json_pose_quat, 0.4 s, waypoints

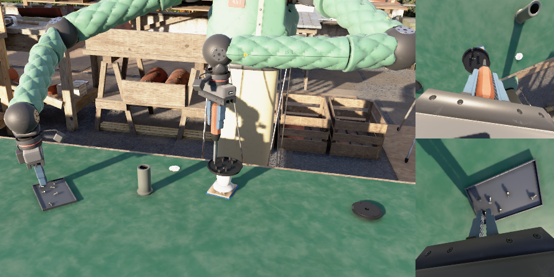R 818 -530 27, -7 11 -99, 82 57 1, 8. L 697 -25 221, 0 0 -100, -64 -77 0, 29. Base. Camera 1753 144 668, -89 -16 -42, -19 98 3
{"right": {"position": [0.818, -0.530, 0.027], "rotation": [0.054, -0.463, -0.884, -0.031], "gripper": 0.008}, "left": {"position": [0.697, -0.025, 0.221], "rotation": [0.002, 0.940, -0.341, 0.001], "gripper": 0.029}, "base": [0.000, 0.000, 0.000]}

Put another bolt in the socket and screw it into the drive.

{"right": {"position": [0.817, -0.530, 0.027], "gripper": 0.009}, "left": {"position": [0.696, -0.025, 0.220], "gripper": 0.000}}
